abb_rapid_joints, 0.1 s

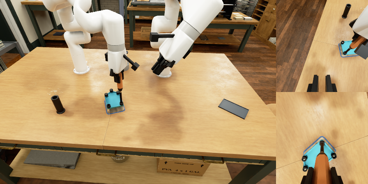R joints 20 20 28 92 -10 70 -19, 469 57 996, 0 0 -100, 93 -37 0, 27. L joints -9 0 5 103 36 73 -89, 574 239 1120, 15 -56 -82, -97 -26 0, 11. Camera 1093 190 1427, -76 -4 -64, -7 100 1
T_ROB_R: MoveAbsJ [20.2,19.8,27.7,92.4,-9.7,70.4,-18.8], vmax, fine, tool0;
T_ROB_R: g_MoveTo 26.9;
T_ROB_L: MoveAbsJ [-8.8,0.1,4.9,102.7,36.3,73.2,-88.7], vmax, fine, tool0;
T_ROB_L: g_MoveTo 11.3;

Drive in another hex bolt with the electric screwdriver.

T_ROB_R: MoveAbsJ [20.2,19.8,27.6,93.4,-9.8,69.3,-18.6], vmax, fine, tool0;
T_ROB_R: g_MoveTo 0.3;
